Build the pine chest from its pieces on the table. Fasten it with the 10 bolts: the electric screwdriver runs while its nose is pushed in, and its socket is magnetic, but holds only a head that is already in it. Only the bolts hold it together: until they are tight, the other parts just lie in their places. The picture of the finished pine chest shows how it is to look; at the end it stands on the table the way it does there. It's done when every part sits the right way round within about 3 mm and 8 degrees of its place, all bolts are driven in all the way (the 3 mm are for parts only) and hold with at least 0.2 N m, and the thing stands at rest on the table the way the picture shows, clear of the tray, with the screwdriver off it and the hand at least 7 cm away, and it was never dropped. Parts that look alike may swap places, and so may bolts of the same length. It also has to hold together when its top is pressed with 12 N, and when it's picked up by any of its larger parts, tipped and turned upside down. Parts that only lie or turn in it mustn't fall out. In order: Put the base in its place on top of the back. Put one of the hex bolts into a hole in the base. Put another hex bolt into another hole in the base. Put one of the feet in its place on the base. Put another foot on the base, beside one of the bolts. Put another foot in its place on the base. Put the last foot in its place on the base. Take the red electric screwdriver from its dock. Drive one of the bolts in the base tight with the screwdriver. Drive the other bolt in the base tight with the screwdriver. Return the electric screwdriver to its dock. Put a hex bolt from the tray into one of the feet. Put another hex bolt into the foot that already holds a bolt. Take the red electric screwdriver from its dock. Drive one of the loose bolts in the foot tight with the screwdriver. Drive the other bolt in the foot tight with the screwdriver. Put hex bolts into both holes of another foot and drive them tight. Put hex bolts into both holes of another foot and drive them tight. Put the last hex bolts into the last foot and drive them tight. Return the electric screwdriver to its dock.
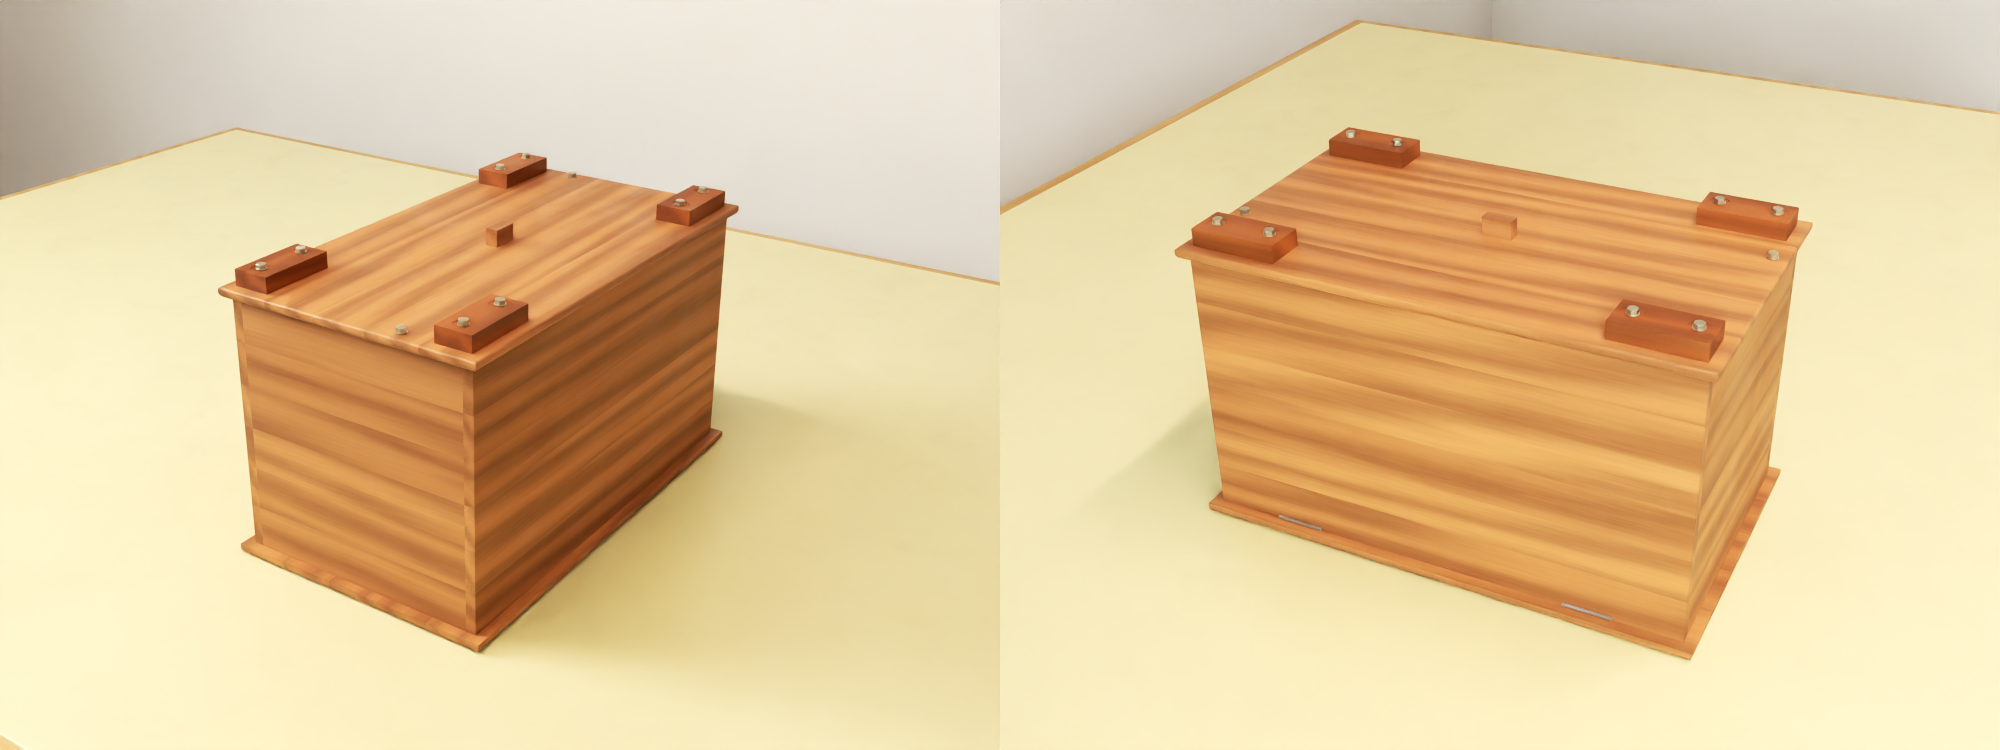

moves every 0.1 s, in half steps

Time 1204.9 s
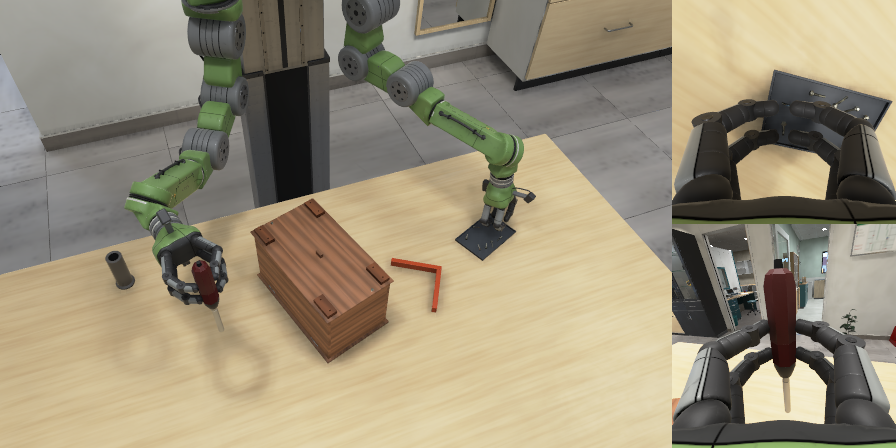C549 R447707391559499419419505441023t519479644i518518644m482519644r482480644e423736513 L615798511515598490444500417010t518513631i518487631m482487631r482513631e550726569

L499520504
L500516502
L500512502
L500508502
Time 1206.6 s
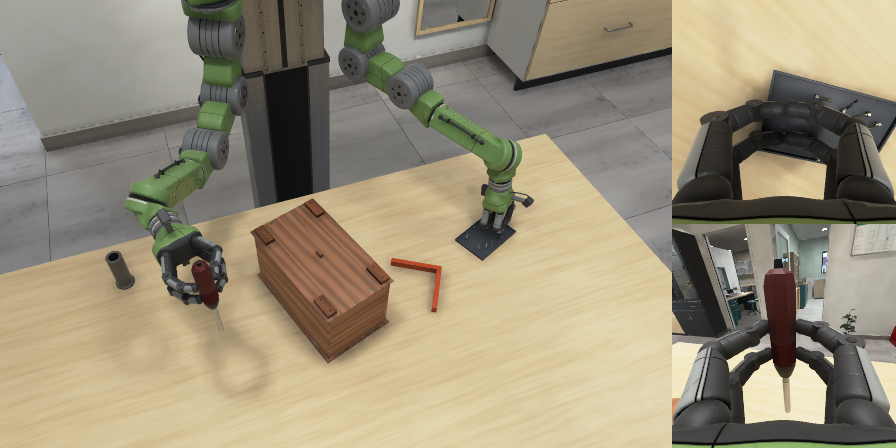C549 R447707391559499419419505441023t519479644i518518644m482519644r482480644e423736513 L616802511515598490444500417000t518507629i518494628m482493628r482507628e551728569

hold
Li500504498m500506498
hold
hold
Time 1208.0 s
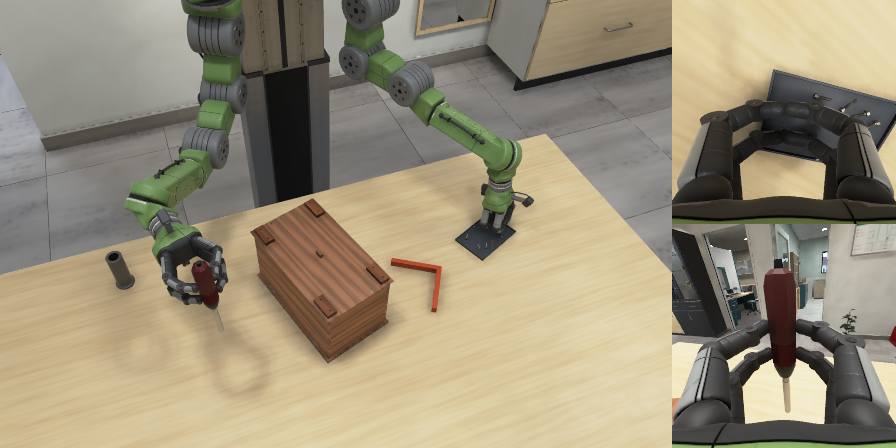C549 R447707391559499419419505441023t519479644i518518644m482519644r482480644e423735514 L616802511515598490444500417000t518506629i518494628m482493629r482506629e551725569

L500474502m500502499
L499480504r500498499
Lt500499499r500499499
hold
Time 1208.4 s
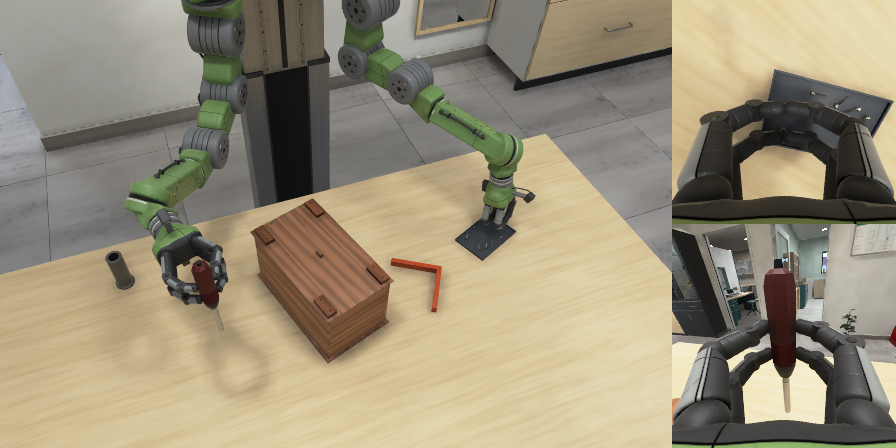C549 R447707391559499419419505441023t519479644i518518644m482519644r482480644e423735514 L616798511515598490444500417000t518507630i518494629m482493629r482507629e550724569

hold
Li500501500
L500498502m500501500
hold
Lm500502500r500498500
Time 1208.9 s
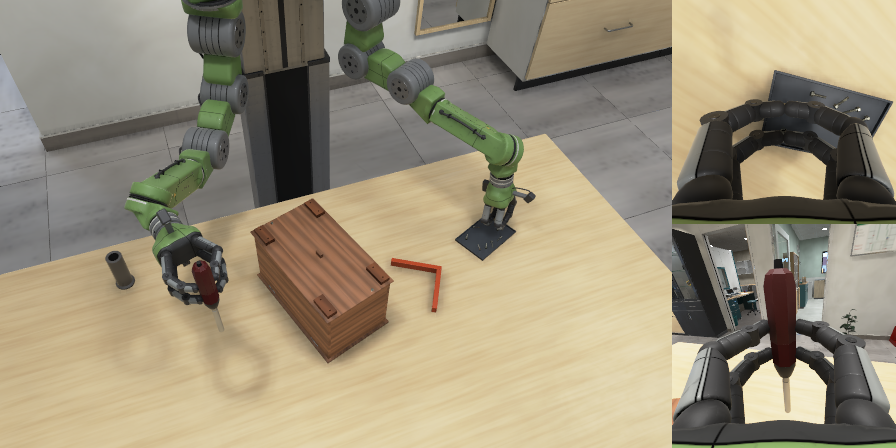C549 R447707391559499419419505441023t519479644i518518644m482519644r482480644e423735514 L616798511515598490444500417000t518507630i518494629m482493629r482507629e550724569

hold
Lm500502499
Lr500498499
hold
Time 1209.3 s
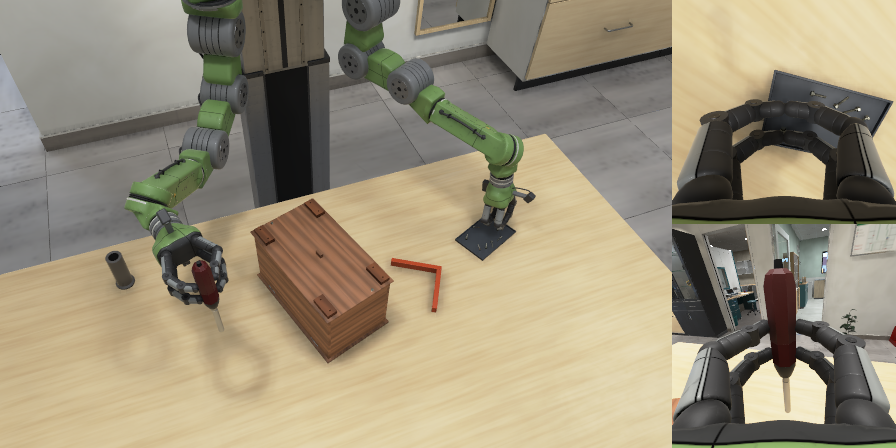C549 R447707391559499419419505441023t519479644i518518644m482519644r482480644e423735514 L616798511515598490444500417000t518507630i518494629m482493630r482507630e550724569

hold
hold
hold
hold
hold
hold
hold
hold
hold
hold
hold
hold
hold
hold
hold
hold
hold
hold
hold
hold
hold
hold
hold
hold
hold
hold
hold
hold
hold
hold
hold
hold
hold
hold
hold
hold
Rr500530486
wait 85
L496492499498502498500
L493482495499504496500
L482470485493508491500e478514509
Re500500498 L472460471490512486500e467530517
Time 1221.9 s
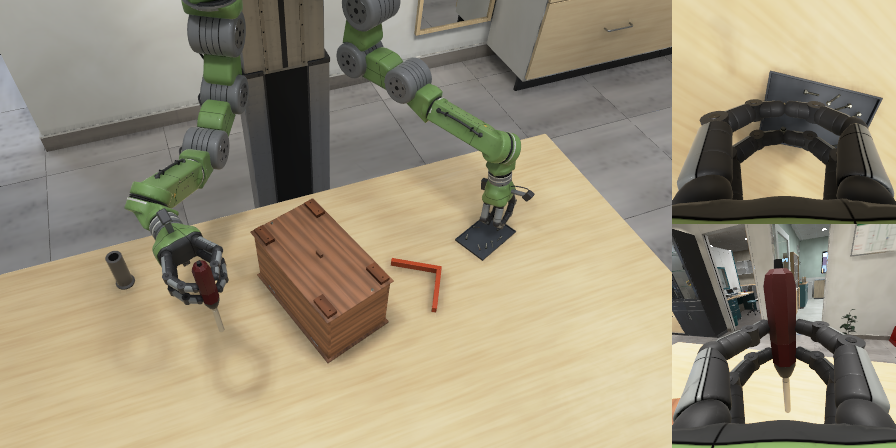C549 R447707391559499419419505441023t519479644i518518644m482519644r482480644e423736513 L614795509518598487441500419000t518507630i518494629m482493630r482507630e548725570

L463454455485516481500e459542518
Re500494500 L461448439481518479500e462542512
L463454429481518479500
L469452420481516479500
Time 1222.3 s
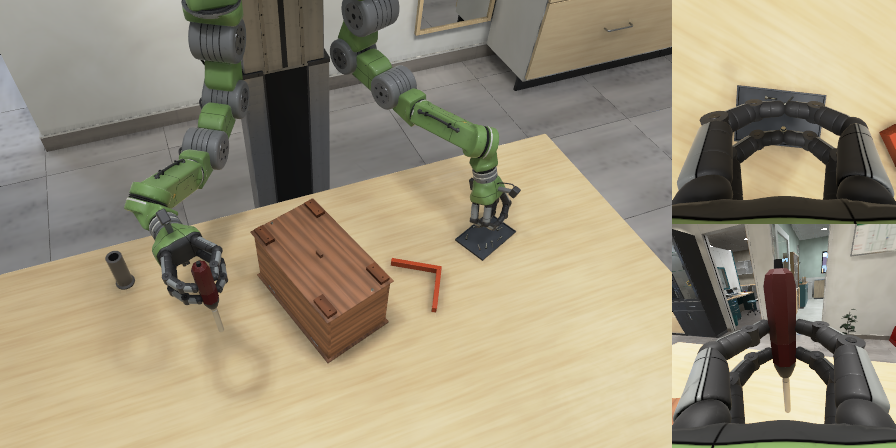C549 R447707391559499419419505441023t519479644i518518644m482519644r482480644e423736514 L607784497530592473432500427000t518507630i518494629m482493630r482507630e540732573

L465458417481514481500
L459456414481514483500
L453454417480514485500
L448456421482514485500
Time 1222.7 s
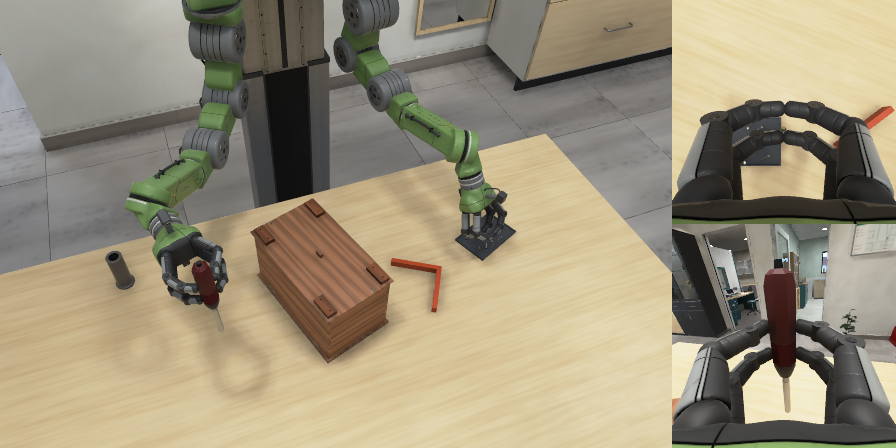C549 R447707391559499419419505441023t519479644i518518644m482519644r482480644e423736514 L600776481537584460426501433000t518507630i518494629m482493630r482507630e536733571

L443458428482514485500
L440458433482512487500
L435456437482512487500
L433454438480514487500
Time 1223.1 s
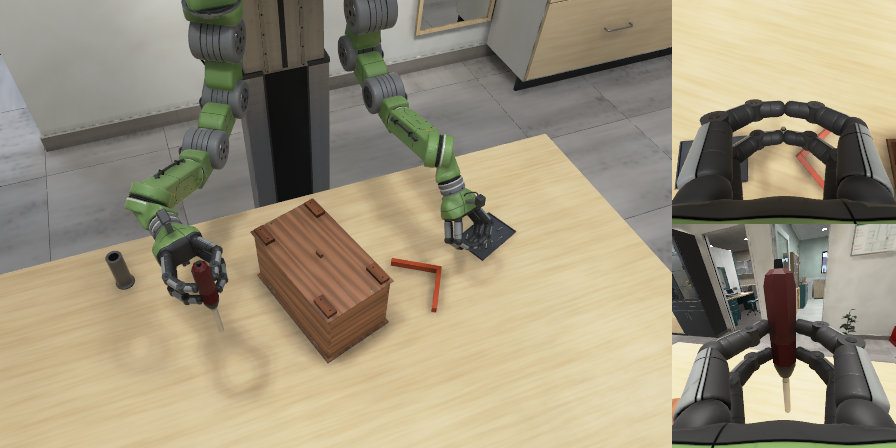C549 R447707391559499419419505441023t519479644i518518644m482519644r482480644e423736514 L585766463541573445420501441000t518507630i518494629m482493630r482507630e533734568

L428458442480514487500
L426462445480514489500
L424460447480514489500
L423456451478514488500
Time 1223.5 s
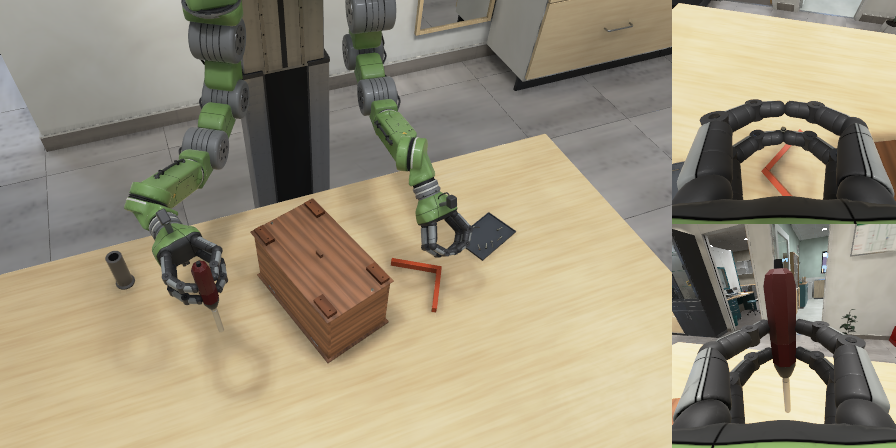C549 R447707391559499419419505441023t519479644i518518644m482519644r482480644e423736514 L572759452541562433415500448000t518507630i518494629m482493630r482507630e529735567

L421458453476514488500
L418458454476516488500
L416460456472518487500
L416460458468520487500
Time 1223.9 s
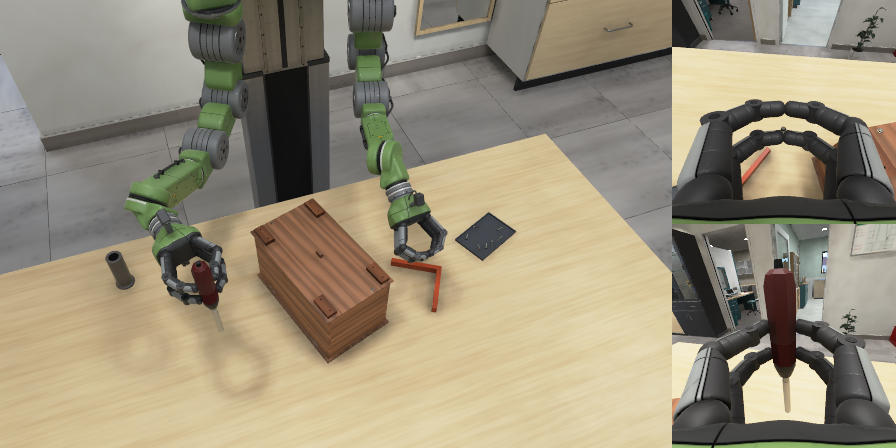C549 R447707391559499419419505441023t519479644i518518644m482519644r482480644e423736514 L552748440538544418409500458000t518507630i518494629m482493630r482507630e524737566

L417470460464522486500
L423478465460524485500
L433490475461524488500
L448498485467522491500
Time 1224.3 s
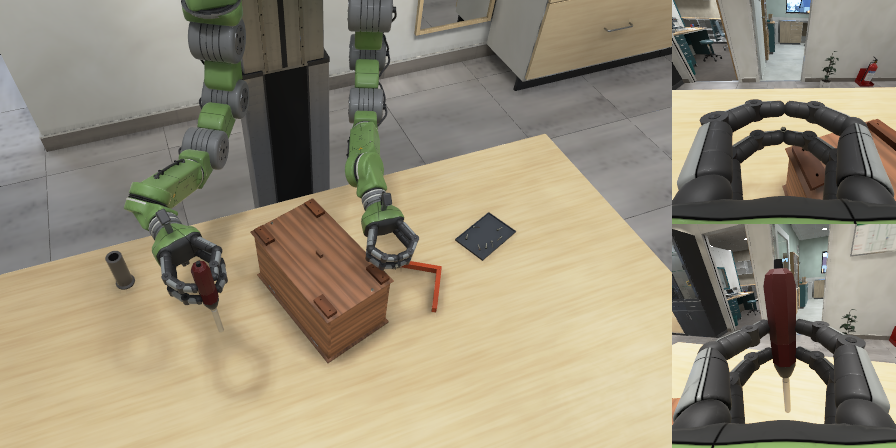C549 R447707391559499419419505441023t519479644i518518644m482519644r482480644e423736514 L536743432527518405404501473000t518507630i518494629m482493630r482506630e522744567

L464506494479516494500e499520508
L482510501488510498500
L493506505494504499500
hold
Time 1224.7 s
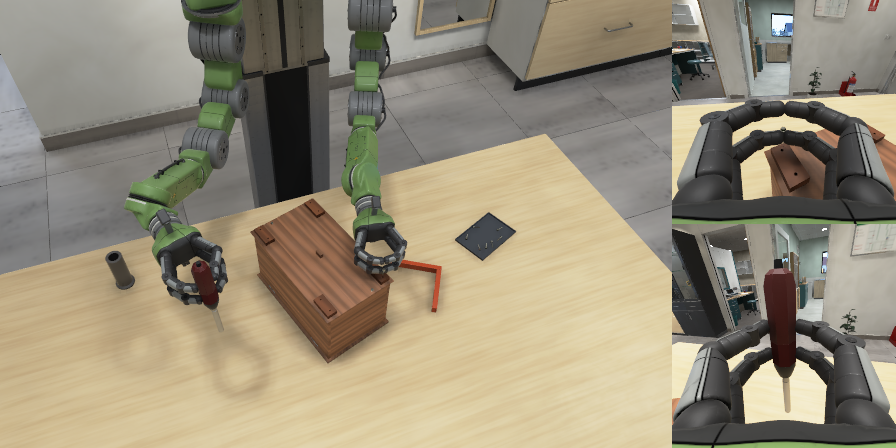C549 R447707391559499419419505441023t519479644i518518644m482519644r482480644e423735514 L530744431519507402402501481000t518507630i518494629m482493629r482506630e522747569

hold
hold
hold
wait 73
L501506504
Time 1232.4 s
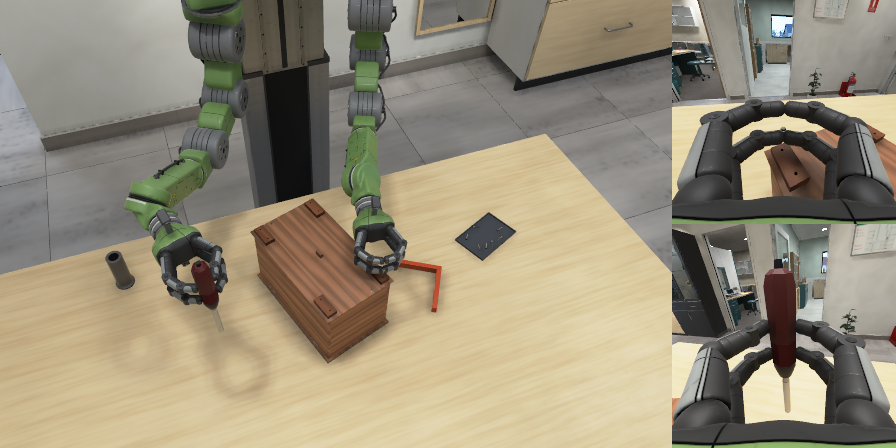C549 R447707391559499419419505441023t519479644i518518644m482519644r482480644e423735514 L530745431519507402402501481000t518507630i518494629m482493629r482506630e522747569

L501518506
L501518506
hold
hold
hold
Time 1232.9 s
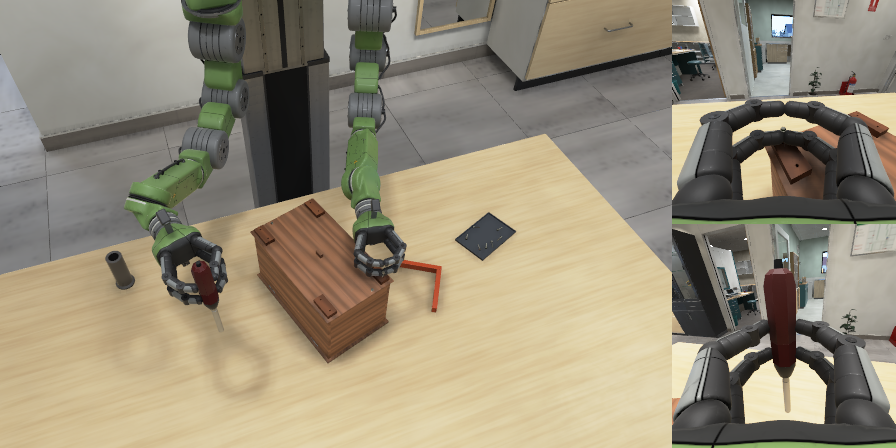C549 R447707391559499419419505441023t519479644i518518644m482519644r482480644e423735514 L530748432519507402402501481000t518507630i518494629m482493629r482506630e522749569

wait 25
L501498504500500498500
hold
hold
L502498502
hold
hold
Le501510496
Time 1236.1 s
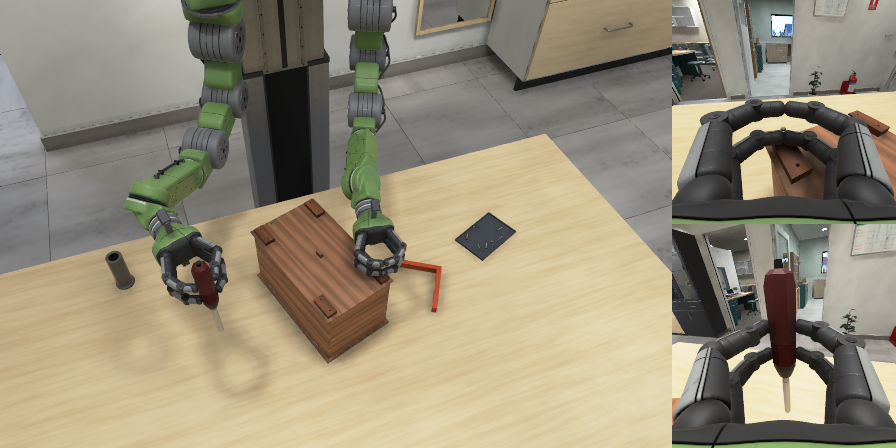C549 R447707391559499419419505441023t519479644i518518644m482519644r482480644e423735514 L530748432519507402402502481000t518507630i518494629m482493629r482506630e522749569

hold
hold
L502496502500500500500
hold
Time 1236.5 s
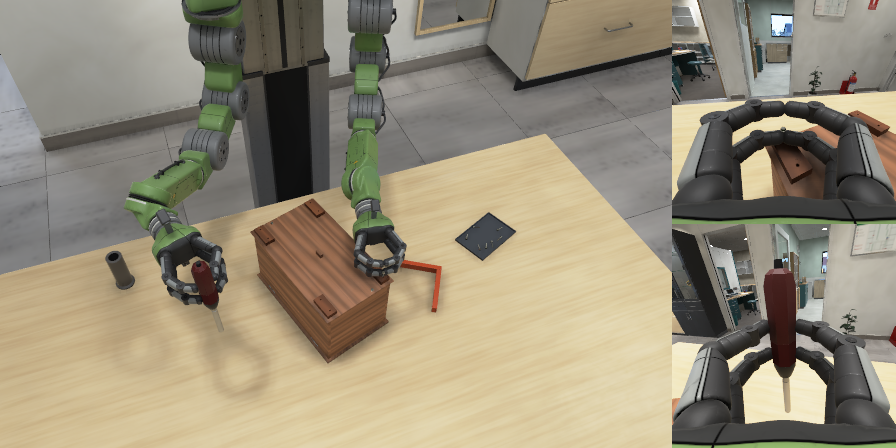C549 R447707391559499419419505441023t519479644i518518644m482519644r482480644e423736513 L530748431519507402402502481000t518507630i518494629m482493629r482506630e522750569

hold
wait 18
L499498504502500500500
L501496504504500503500
L502496502503500505500
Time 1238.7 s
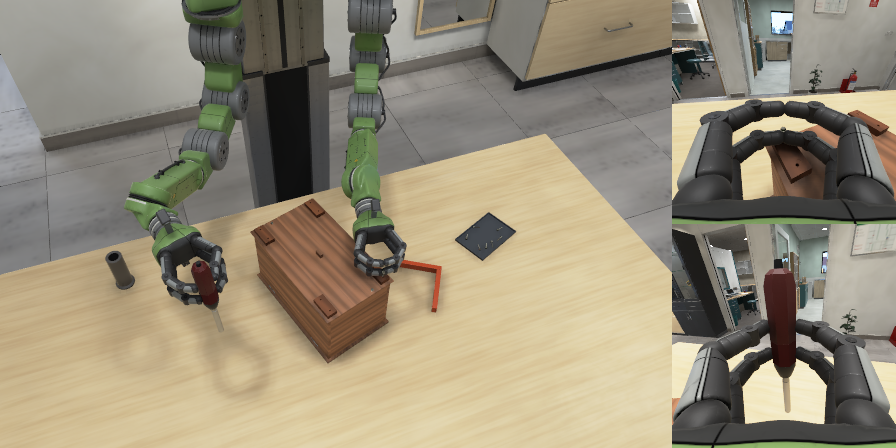C549 R447707391559499419419505441023t519479644i518518644m482519644r482480644e423736513 L530747432519509402402501481000t518507630i518494629m482493629r482506630e522749569

L502498502
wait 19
Rr500530485
hold
hold
L501498504498500500500
hold
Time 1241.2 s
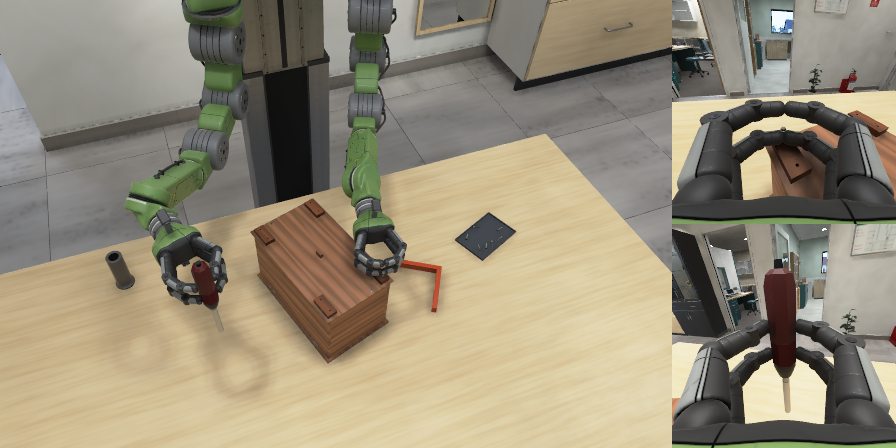C549 R447707391559499419419505441023t519479644i518518644m482519644r482480644e423736513 L530748432519509402402501481000t518507630i518494629m482493629r482506630e522749569

hold
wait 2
Le501510496
hold
hold
